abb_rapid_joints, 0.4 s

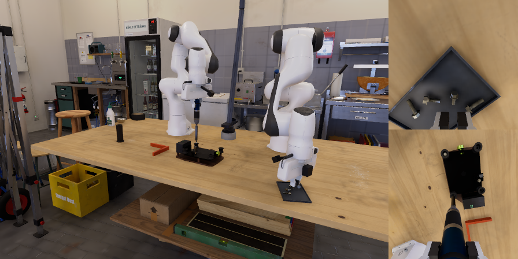R joints 11 -18 34 144 13 51 -39, 365 -50 1031, 0 0 -100, 97 -26 0, 30. L joints -9 27 -4 133 5 19 47, 557 478 795, 0 0 -100, -90 44 0, 10. Camera 1516 540 1229, -86 -45 -25, -47 88 0
T_ROB_R: MoveAbsJ [10.8,-17.9,34.2,144.5,12.7,51.2,-39.4], vmax, fine, tool0;
T_ROB_R: g_MoveTo 29.9;
T_ROB_L: MoveAbsJ [-9.1,27.4,-3.6,133.4,5.1,19.3,47.1], vmax, fine, tool0;
T_ROB_L: g_MoveTo 9.6;

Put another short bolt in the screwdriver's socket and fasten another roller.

T_ROB_R: MoveAbsJ [10.7,-17.2,34.4,144.9,12.5,50.1,-39.3], vmax, fine, tool0;
T_ROB_R: g_MoveTo 0.0;
T_ROB_L: MoveAbsJ [-11.4,28.8,-1.3,133.4,2.0,17.9,40.3], vmax, fine, tool0;
T_ROB_L: g_MoveTo 9.7;
